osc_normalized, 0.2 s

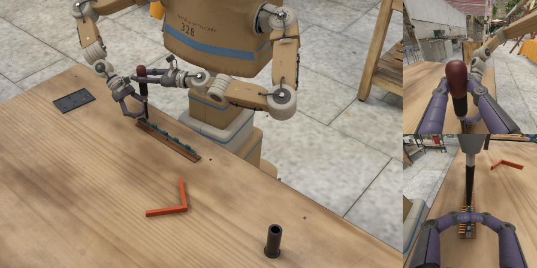R 361 -104 57, 13 86 -50, 99 -14 1, 0, tips 0 -6 129, 0 5 130. L 341 -94 244, 13 -98 -11, -99 -14 2, 17, tips 0 -6 151, 0 -39 157. Base. Camera 1352 844 1178, -61 -42 -67, -56 83 -1

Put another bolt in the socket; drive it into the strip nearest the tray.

[0.000, 0.000, 0.000, 0.000, 0.000, 0.000, 1.00, 0.000, 0.000, 0.000, 0.000, 0.000, 0.000, 0.000, 0.000, 0.000, 0.000, 0.000, 0.000, 0.97, 0.000, 0.000, 0.000, 0.000, 0.000, 0.000, 0.000, 0.000, 0.000]
